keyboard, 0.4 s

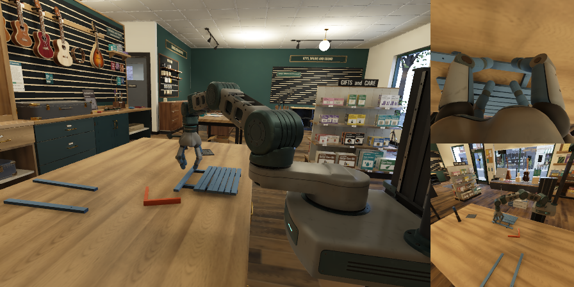R -109 331 1041, 0 100 0, 71 -1 70, 57, tips 0 -38 158, 38 0 158, 0 38 157, -37 0 158. Base. Camera 398, 1 21 98, 100 -4 0

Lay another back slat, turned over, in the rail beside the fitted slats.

> d5 r3 w27 e27
